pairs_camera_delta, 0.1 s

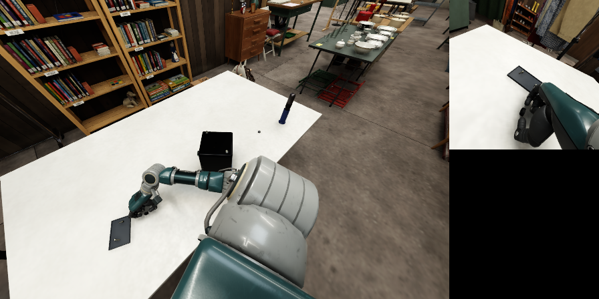R -353 288 675, 3 75 67, -87 34 -35, 16, tips 17 25 107, 17 68 108, 7 44 74, -10 40 66, -21 39 60. Base. Head -64 52. Camera 714, 0 -61 -79

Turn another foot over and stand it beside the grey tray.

position x=-1 y=+0 z=+1 rotation rx=+7.9 ry=-3.6 rz=+3.4 thumb thumb_x=+0 thumb_y=-1 thumb_z=+0 index index_x=+0 index_y=+0 index_z=+0 middle middle_x=+0 middle_y=+0 middle_z=-1 ring ring_x=+0 ring_y=+0 ring_z=+0 little little_x=+0 little_y=+0 little_z=+0
